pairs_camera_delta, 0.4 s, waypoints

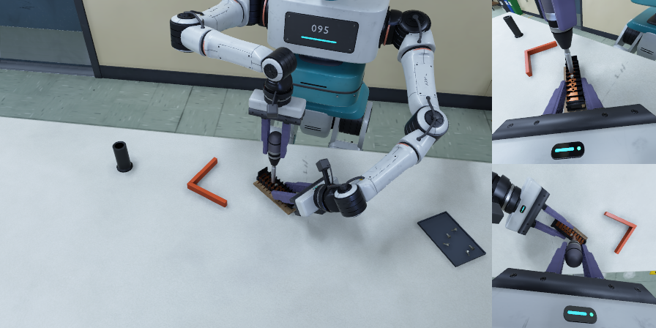R 75 -36 1178, 1 71 71, -94 -23 24, 35. L 102 74 1251, -53 -4 85, 77 -45 46, 38. Base. Camera 961, 0 -71 -70

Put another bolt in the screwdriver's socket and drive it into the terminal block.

R: position x=+1 y=+3 z=+5 rotation rx=-0.3 ry=-0.1 rz=+0.2 grip=-10 | L: position x=+0 y=+0 z=+0 rotation rx=+0.1 ry=+0.0 rz=-0.2 grip=-10
